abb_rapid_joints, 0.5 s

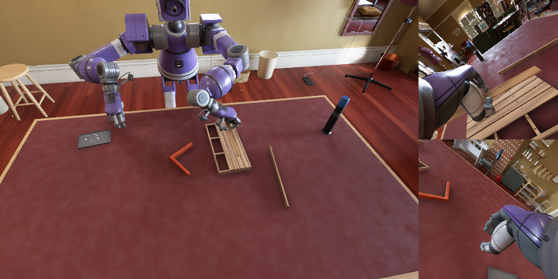R joints 79 67 -37 123 56 -82 45, 512 -280 141, 0 0 -100, 100 0 0, 27, tips 15 26 125, 24 68 126, 7 68 126, -10 40 66. L joints 126 18 -104 70 68 -116 138, 602 190 119, 0 17 -99, 1 -99 -17, 7, tips 18 -32 106, 18 -63 108, 6 -45 63, -10 -44 55. Torso joints 329. Base. Camera 1268 -15 789, -67 12 -73, 15 99 2
T_ROB_R: MoveAbsJ [78.5,67.2,-36.6,122.6,56.1,-81.7,44.6], vmax, fine, tool0;
T_ROB_R: g_MoveTo 26.8;
T_ROB_R: Set_thumb [14.9,26.0,124.6];
T_ROB_R: Set_index [24.1,67.8,125.6];
T_ROB_R: Set_middle [6.7,67.7,125.6];
T_ROB_R: Set_ring [-9.8,40.3,65.5];
T_ROB_L: MoveAbsJ [126.5,17.6,-103.8,70.3,68.0,-115.9,138.1], vmax, fine, tool0;
T_ROB_L: g_MoveTo 6.6;
T_ROB_L: Set_thumb [17.9,-32.3,106.5];
T_ROB_L: Set_index [17.8,-63.1,108.0];
T_ROB_L: Set_middle [6.3,-44.7,62.9];
T_ROB_L: Set_ring [-9.9,-43.6,55.4];
Set_torso [328.6];
Set_base [0.0,0.0,0.0];

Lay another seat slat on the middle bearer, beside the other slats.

T_ROB_R: MoveAbsJ [78.6,67.2,-36.6,122.8,56.0,-81.8,44.7], vmax, fine, tool0;
T_ROB_R: g_MoveTo 26.3;
T_ROB_R: Set_thumb [14.9,25.6,124.5];
T_ROB_R: Set_index [24.0,67.1,125.6];
T_ROB_R: Set_middle [6.7,67.7,125.5];
T_ROB_R: Set_ring [-9.9,40.7,65.1];
T_ROB_L: MoveAbsJ [126.5,17.8,-103.7,70.6,68.0,-115.9,138.2], vmax, fine, tool0;
T_ROB_L: g_MoveTo 0.0;
T_ROB_L: Set_thumb [18.9,-43.2,100.7];
T_ROB_L: Set_index [19.9,-53.8,102.8];
T_ROB_L: Set_middle [6.3,-43.9,63.5];
T_ROB_L: Set_ring [-9.9,-43.7,55.3];
Set_base [11.8,-39.0,0.0];
